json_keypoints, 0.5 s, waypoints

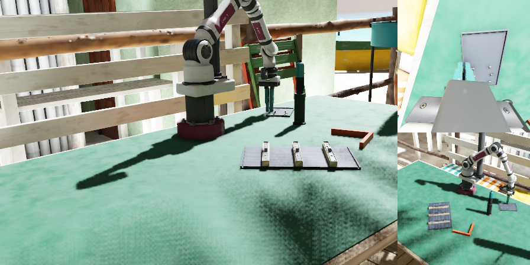R -50 400 16, 0 0 -100, 91 42 0, 5. Camera 1165 -850 396, -78 56 -26, 60 80 -5
{"arm": {"points": [-50.5, 399.7, 135.8, -61.9, 394.4, 15.8, -38.9, 405.0, 15.8]}}

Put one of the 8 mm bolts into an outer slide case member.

{"arm": {"points": [-49.5, 400.0, 135.8, -58.3, 395.9, 15.7, -39.9, 403.8, 15.8]}}
